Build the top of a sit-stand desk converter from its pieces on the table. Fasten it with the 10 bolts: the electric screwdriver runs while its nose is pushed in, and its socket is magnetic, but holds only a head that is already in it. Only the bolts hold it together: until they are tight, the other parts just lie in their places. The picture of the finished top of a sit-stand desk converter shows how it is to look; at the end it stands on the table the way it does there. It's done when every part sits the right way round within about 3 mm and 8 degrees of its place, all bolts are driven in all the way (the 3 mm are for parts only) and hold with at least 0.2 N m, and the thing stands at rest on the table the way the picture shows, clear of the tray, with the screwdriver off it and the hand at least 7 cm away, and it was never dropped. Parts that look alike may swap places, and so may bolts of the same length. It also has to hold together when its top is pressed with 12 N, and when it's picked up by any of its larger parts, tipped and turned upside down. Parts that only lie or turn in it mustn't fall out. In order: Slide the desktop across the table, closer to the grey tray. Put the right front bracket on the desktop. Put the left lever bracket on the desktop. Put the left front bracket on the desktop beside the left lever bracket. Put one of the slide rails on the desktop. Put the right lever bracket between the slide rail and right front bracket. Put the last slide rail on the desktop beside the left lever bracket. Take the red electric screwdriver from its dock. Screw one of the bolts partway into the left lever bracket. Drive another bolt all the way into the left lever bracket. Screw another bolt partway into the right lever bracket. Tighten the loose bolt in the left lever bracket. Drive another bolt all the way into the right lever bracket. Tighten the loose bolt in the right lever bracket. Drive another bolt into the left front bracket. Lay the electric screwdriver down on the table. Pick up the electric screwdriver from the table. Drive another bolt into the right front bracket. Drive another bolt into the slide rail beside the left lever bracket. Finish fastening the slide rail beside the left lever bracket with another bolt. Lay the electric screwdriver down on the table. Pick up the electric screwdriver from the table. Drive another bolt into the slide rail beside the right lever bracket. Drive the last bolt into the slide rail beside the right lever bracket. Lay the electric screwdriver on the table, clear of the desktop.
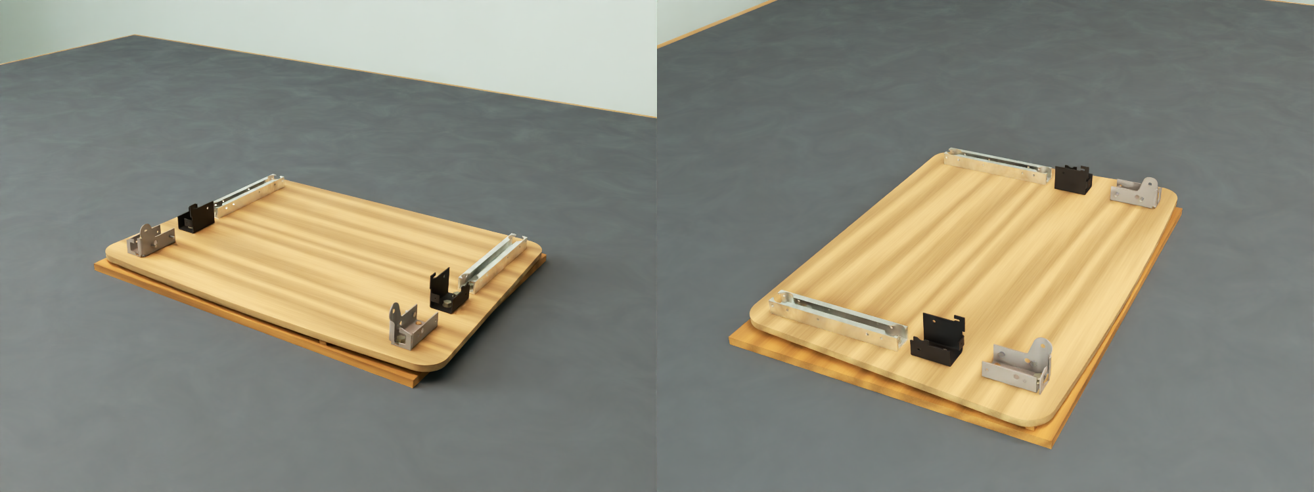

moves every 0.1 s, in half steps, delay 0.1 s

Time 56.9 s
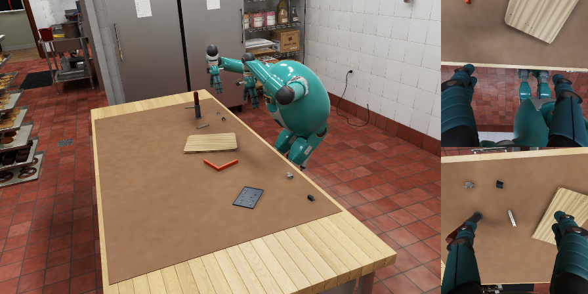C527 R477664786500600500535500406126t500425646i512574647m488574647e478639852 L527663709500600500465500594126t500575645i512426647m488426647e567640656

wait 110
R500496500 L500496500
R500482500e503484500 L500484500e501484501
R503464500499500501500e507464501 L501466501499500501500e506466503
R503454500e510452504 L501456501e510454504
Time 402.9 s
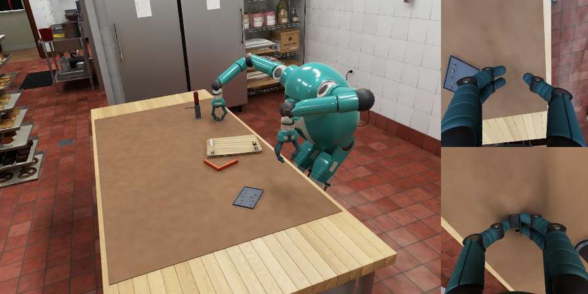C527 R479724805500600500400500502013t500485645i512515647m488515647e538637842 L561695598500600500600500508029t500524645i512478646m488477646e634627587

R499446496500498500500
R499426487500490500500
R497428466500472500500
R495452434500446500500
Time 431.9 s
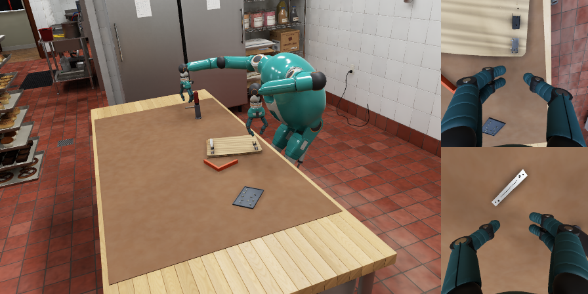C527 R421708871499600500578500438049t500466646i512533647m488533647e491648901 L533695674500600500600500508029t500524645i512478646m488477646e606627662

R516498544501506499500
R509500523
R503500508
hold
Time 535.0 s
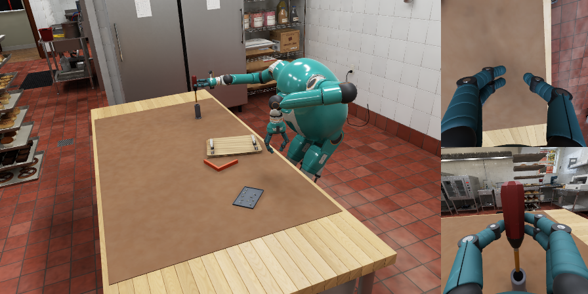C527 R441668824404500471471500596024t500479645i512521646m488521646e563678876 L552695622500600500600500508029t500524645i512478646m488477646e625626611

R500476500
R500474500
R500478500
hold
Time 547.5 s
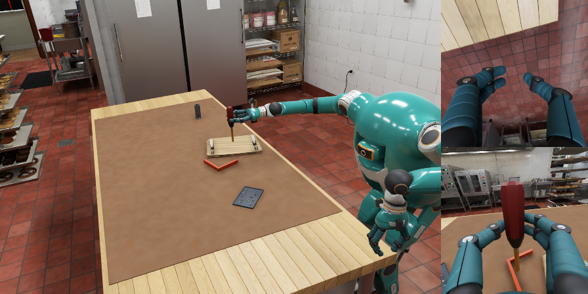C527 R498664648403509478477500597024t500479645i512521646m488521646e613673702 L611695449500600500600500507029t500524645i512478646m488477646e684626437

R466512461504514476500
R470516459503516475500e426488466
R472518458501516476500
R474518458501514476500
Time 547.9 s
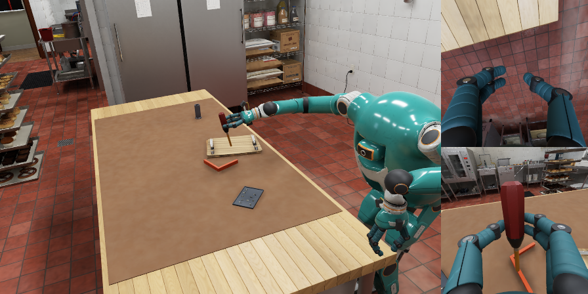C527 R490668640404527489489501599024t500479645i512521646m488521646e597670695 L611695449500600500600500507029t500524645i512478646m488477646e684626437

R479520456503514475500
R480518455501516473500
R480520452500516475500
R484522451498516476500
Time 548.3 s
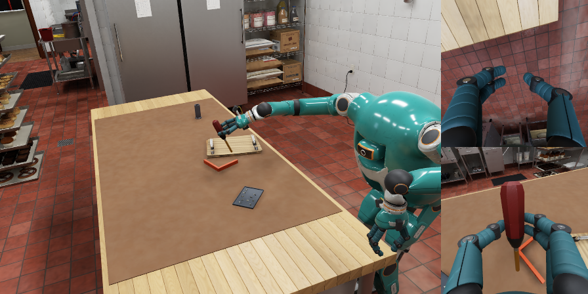C527 R485674631411545501501501600024t500479645i512521646m488521646e582670683 L611695449500600500600500507029t500524645i512478646m488477646e684626437

R487524448498516476500
R490526445497516475500m500482493e444502425
R493528442496516473500
R495532436494518472500
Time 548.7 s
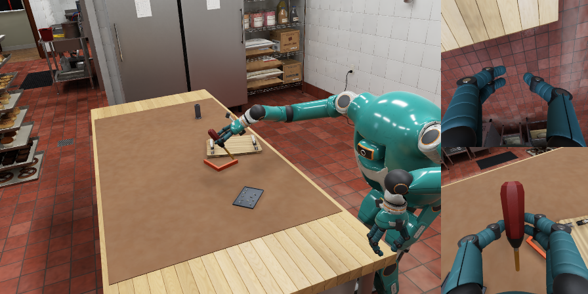C527 R482680620422561511514501599024t500479645i512521646m488521646e570671666 L611695449500600500600500507029t500524645i512478646m488477646e684626437

R498534431496518470500
R501536425493518470500
R502538421491518472500
R504540417491518472500
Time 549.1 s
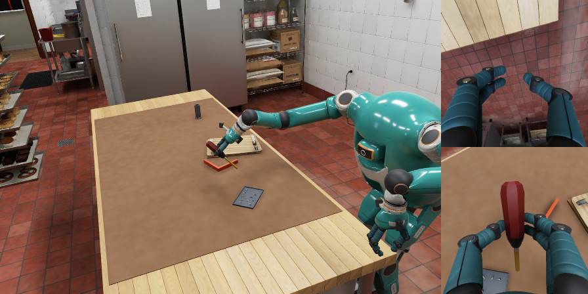C527 R482689604440578517528501596024t500479645i512521646m488521646e561672644 L611695449500600500600500507029t500524645i512478646m488477646e684626437

R504540417491518472500e480486401
R504538428491516477500
R504532445493512484500i500483494
R504526467494506492500
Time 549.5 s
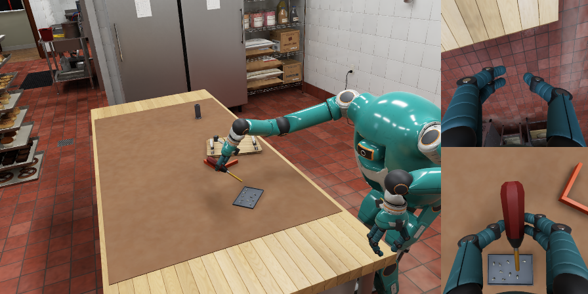C527 R483698588458589518540500592024t500479645i512521646m488521646e558670626 L611695449500600500600500507029t500524645i512478646m488477646e684626437

R503524486
R500516497499500499500
hold
R500498500
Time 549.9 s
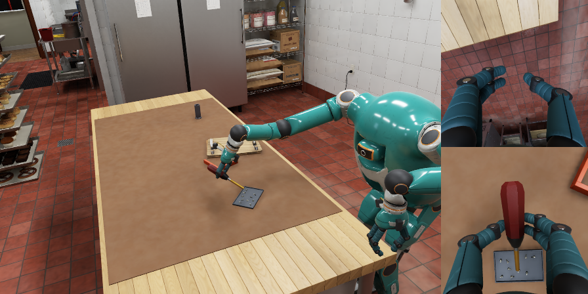C527 R484702585461590517542501591024t500479645i512521646m488521646e559671624 L611695449500600500600500507029t500524645i512478646m488477646e684626437

hold
hold
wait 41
R501494499500498500500
R501480493500492500500
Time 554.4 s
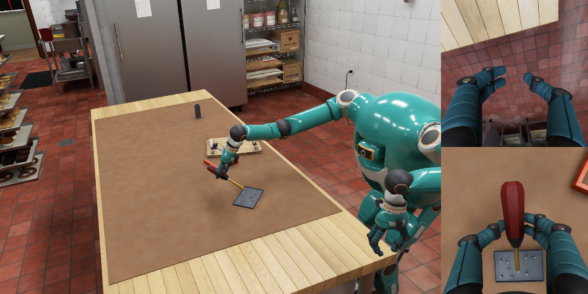C527 R484702585461590517542501591024t500479645i512521646m488521646e559671624 L611695449500600500600500507029t500524645i512478646m488477646e684626437

R500470483500478500500
R501480462499456499500
R505494446496438499500
R511500443496430499500e501502516
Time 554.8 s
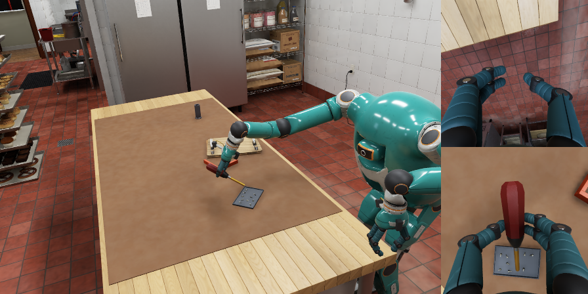C527 R484698579458591507519501598024t500479645i512521646m488521646e558670625 L611695449500600500600500507029t500524645i512478646m488477646e684626437

R517498443496426499500
R528498446497426497500
R537500449497426497500
R544500453497424497500
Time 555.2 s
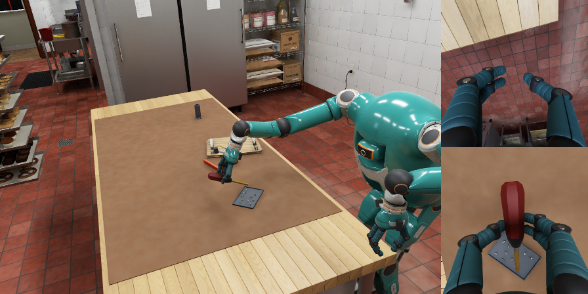C527 R489699566463591482464503593024t500479645i512521646m488521646e559671627 L611695449500600500600500507029t500524645i512478646m488477646e684626437

R551500457499424496500
R558500467499426496500
R564500476499424496500
R566500484500424494500e499498510
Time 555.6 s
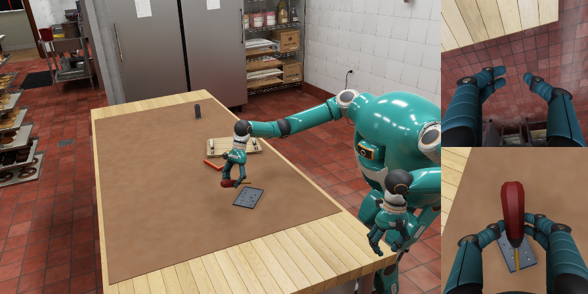C527 R501699557481592465419506559024t500479645i512521646m488521646e559673629 L611695449500600500600500507029t500524645i512478646m488477646e684626437

R566500490500424494500
R568500500501424496500
R569500512501424496500
R567500524501424496500
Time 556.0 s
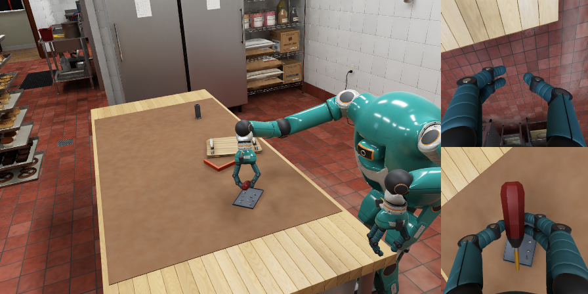C527 R516699555506592461400508505024t500479645i512521646m488521646e559672631 L611695449500600500600500507029t500524645i512478646m488477646e684626437

R562500531503424497500e496482518
R558500538503424497500e489458531
R550500546504424496500e487448533
R541502552506424497500e489446528
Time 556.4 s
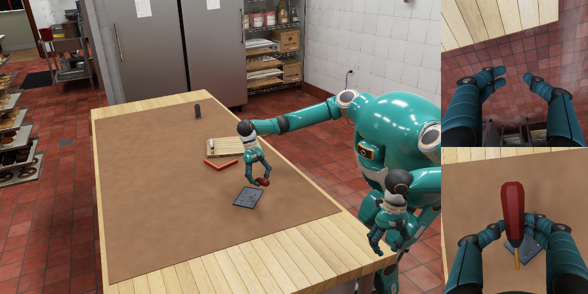C527 R530700563527592473414510450024t500479645i512521646m488521646e558666636 L611695449500600500600500507029t500524645i512478646m488477646e684626437

R534502556504424499500e489438526
R524500561504424499500e492434523
R516500564504426499500e494440517
R506500562506426500500e497442511
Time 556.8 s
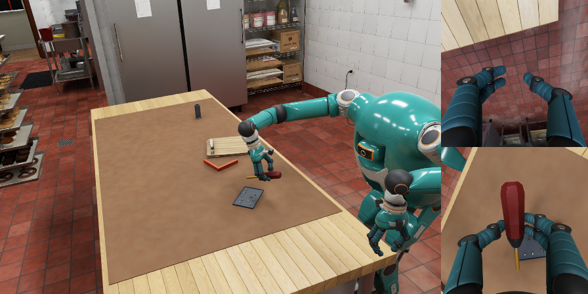C527 R537701576537593495455513412024t500479645i512521646m488521646e556653642 L611695449500600500600500507029t500524645i512478646m488477646e684626437

R497500562504424501500e499444507
R489500559504424501500e500454506
R482500555504424501500e500458503
R473502550503424503500e500468503
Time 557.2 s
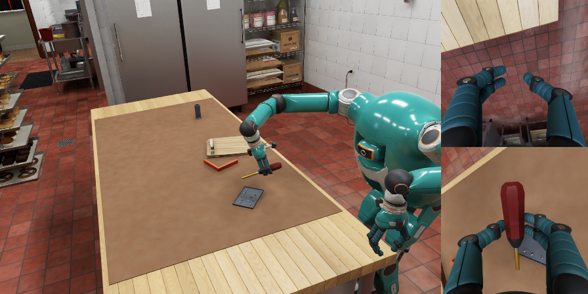C527 R536701590533593518509516402024t500479645i512521646m488521646e556642643 L611695449500600500600500507029t500524645i512478646m488477646e684626437

R463498543501424504500
R459500536503424503500
R456500527503424503500
R452500517501424504500e503488503
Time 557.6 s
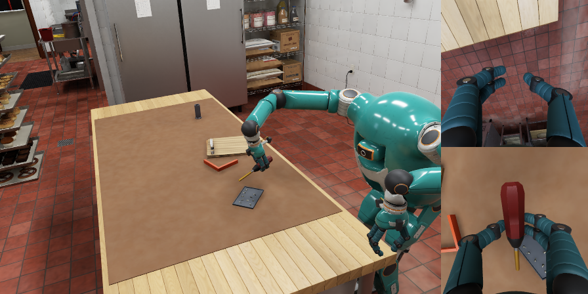C527 R528702599515593534561518423024t500479645i512521646m488521646e556640644 L611695449500600500600500507029t500524645i512478646m488477646e684626437

R449500509500424506500
R449500500500424506500
R453504493500424503500
R455500480499424504500
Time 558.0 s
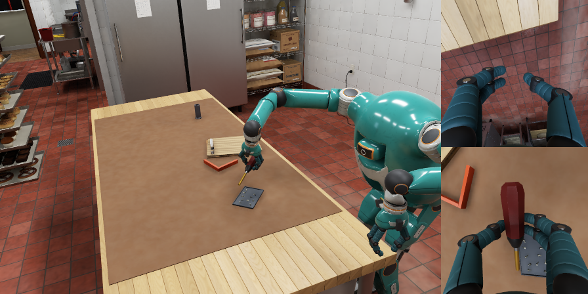C527 R516703601491593536592521468024t500479645i512521646m488521646e557638645 L611695449500600500600500507029t500524645i512478646m488477646e684626437

R459502473499426504500
R463508469499428504500
R469518469497436503500
R480536480499460501500
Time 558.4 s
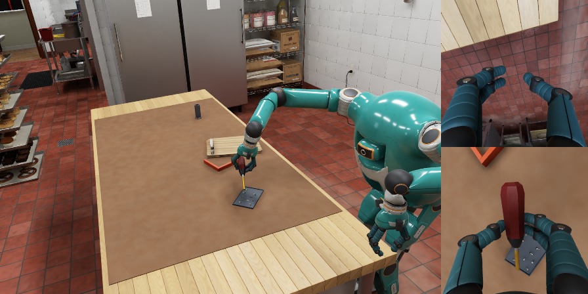C527 R507704594471593524595524521024t500479645i512521646m488521646e557639646 L611695449500600500600500507029t500524645i512478646m488477646e684626437

R491548492499482501500
R499542499
R500524500
R501510499
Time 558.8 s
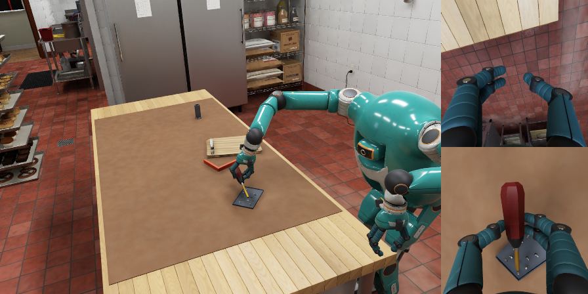C527 R505713593468593520591524534024t500479645i512521646m488521646e557644646 L611695449500600500600500507029t500524645i512478646m488477646e684626437

hold
hold
hold
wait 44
R501498496
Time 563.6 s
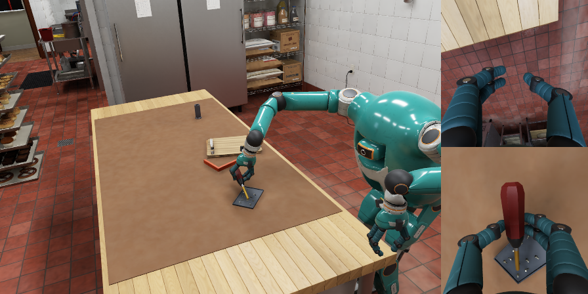C527 R505714592468593520591525533024t500479645i512521646m488521646e557644646 L611695449500600500600500507029t500524645i512478646m488477646e684626437

R504500490
R506502483
R506504477
R504506476
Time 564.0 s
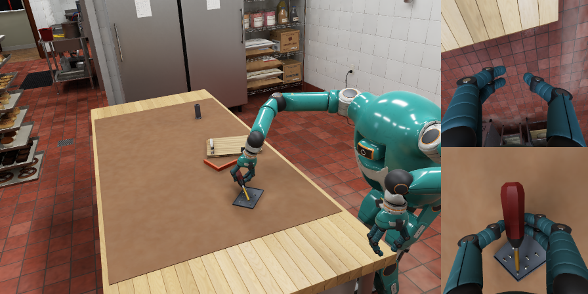C527 R506715589468593520591525533024t500479645i512521646m488521646e556645644 L611695449500600500600500507029t500524645i512478646m488477646e684626437

R506508477
R507506479
R507502482
R504500484
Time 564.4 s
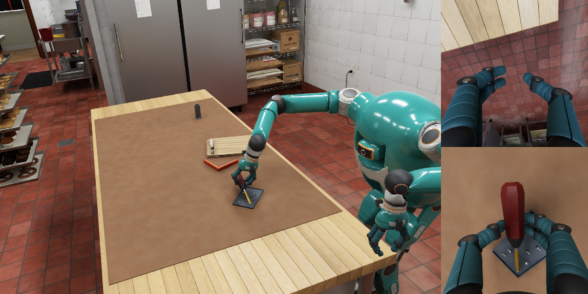C527 R507716584468593520591524533024t500479645i512521646m488521646e555646640 L611695449500600500600500507029t500524645i512478646m488477646e684626437

R503498489
R503498494
hold
R500500503
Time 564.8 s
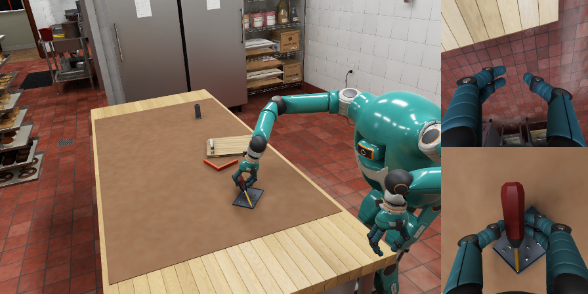C527 R508716583468593520591525533024t500479645i512521646m488521646e555646639 L611695449500600500600500507029t500524645i512478646m488477646e684626437

R499498507
R492498509500494500500
R484500510499488501500
R483500511497488500500
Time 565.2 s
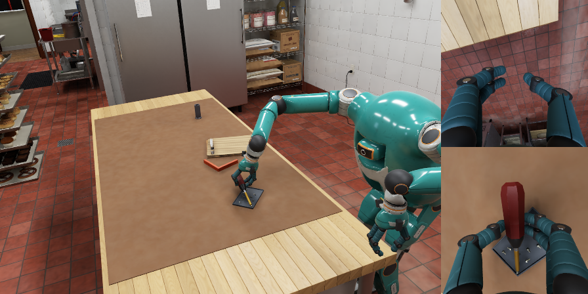C527 R506716585467593518589525537024t500479645i512521646m488521646e556646641 L611695449500600500600500507029t500524645i512478646m488477646e684626437

R486498509499490499500
R492498503
hold
R500498500
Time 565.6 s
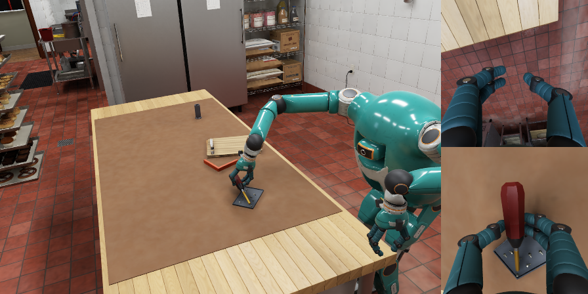C527 R504717586467593516588525541024t500479645i512521646m488521646e556646642 L611695449500600500600500507029t500524645i512478646m488477646e684626437

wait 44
R501500496
R503500492
R503500489
R503500489
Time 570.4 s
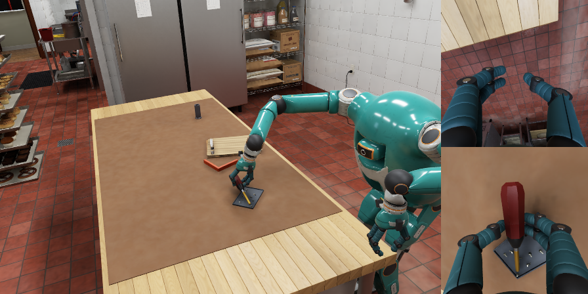C527 R504717585467593516588525541024t500479645i512521646m488521646e556647641 L611695449500600500600500507029t500524645i512478646m488477646e684626437

R504500490
hold
R503498497
R501498499
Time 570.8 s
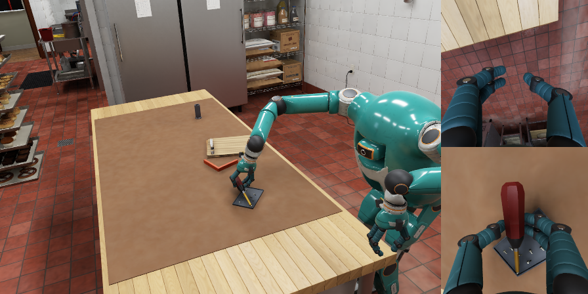C527 R505717583467593516588525541024t500479645i512521646m488521646e555647640 L611695449500600500600500507029t500524645i512478646m488477646e684626437

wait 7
R500498497
R501498496
hold
R503498497
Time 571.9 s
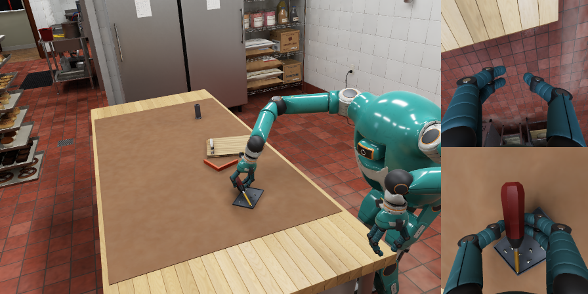C527 R505717582467593516588525541024t500479645i512521646m488521646e555647639 L611695449500600500600500507029t500524645i512478646m488477646e684626437

R503498497
R503498497
R501498496
hold
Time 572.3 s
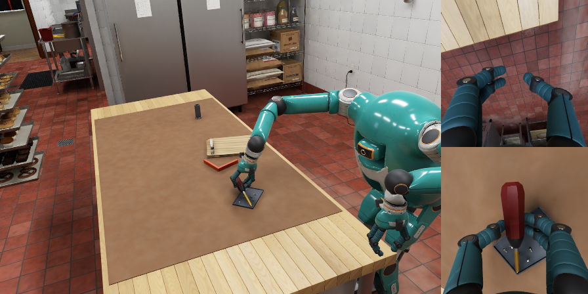C527 R505717582467593516588525541024t500479645i512521646m488521646e555647639 L611695449500600500600500507029t500524645i512478646m488477646e684626437

hold
R503498497
R501498496
R501498496
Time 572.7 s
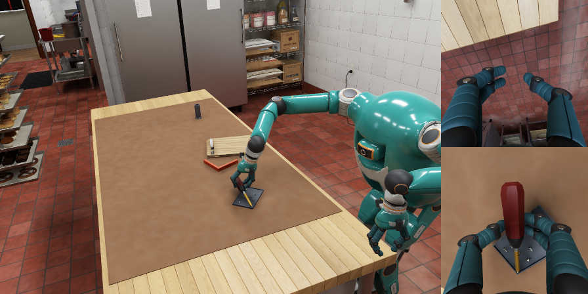C527 R505717582467593516588525541024t500479645i512521646m488521646e555647639 L611695449500600500600500507029t500524645i512478646m488477646e684626437

R501500496
R503500494
R500498500
R500498500
hold
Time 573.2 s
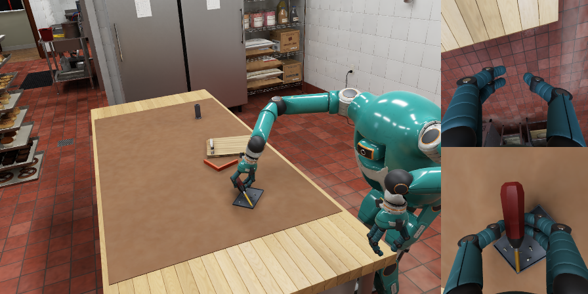C527 R505717581467593516588525541024t500479645i512521646m488521646e555647639 L611695449500600500600500507029t500524645i512478646m488477646e684626437

hold
hold
hold
hold
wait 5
